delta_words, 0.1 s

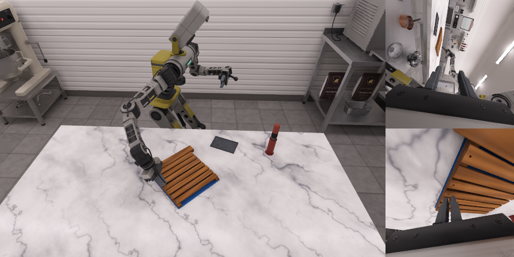R -155 931 679, 46 88 -15, 31 0 95, 6. L 200 847 1478, -32 -1 -95, 0 -100 1, 40. Base. Camera 987, -1 65 76, 100 1 0

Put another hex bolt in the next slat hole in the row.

R down 7 near 1 tipaway 0 close 6 L right 0 B500500500
